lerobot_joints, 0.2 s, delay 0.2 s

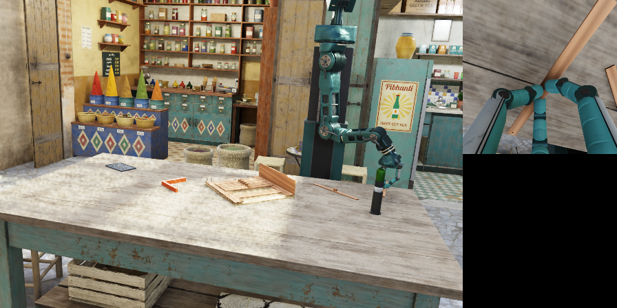R joints -54 -1 103 18 -67 152, 264 307 68, 0 0 -100, -17 -99 0, 8, tips 0 -4 150, 15 9 152, -14 8 152. Torso joints 745. Base. Camera 2164 10 605, -95 -23 -23, -24 97 5
{"j1.pos": -54.2, "j2.pos": -0.7, "j3.pos": 103.0, "j4.pos": 17.7, "j5.pos": -66.5, "j6.pos": 151.9, "grip.pos": 6, "thumb_x.pos": 0.0, "thumb_y.pos": -3.6, "thumb_z.pos": 149.9, "index_x.pos": 14.8, "index_y.pos": 8.6, "index_z.pos": 151.6, "middle_x.pos": -14.4, "middle_y.pos": 8.3, "middle_z.pos": 151.8, "t1.pos": 744.9, "forward.pos": 0.0, "left.pos": 0.0, "turn_left.pos": 0.0}

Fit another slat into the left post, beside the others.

{"j1.pos": -50.6, "j2.pos": 9.5, "j3.pos": 105.9, "j4.pos": 29.2, "j5.pos": -87.4, "j6.pos": 136.5, "grip.pos": 0, "thumb_x.pos": 0.0, "thumb_y.pos": 0.5, "thumb_z.pos": 147.6, "index_x.pos": 0.8, "index_y.pos": 2.6, "index_z.pos": 144.6, "middle_x.pos": -0.5, "middle_y.pos": 1.4, "middle_z.pos": 144.7, "t1.pos": 744.9, "forward.pos": 0.0, "left.pos": 0.0, "turn_left.pos": 0.0}
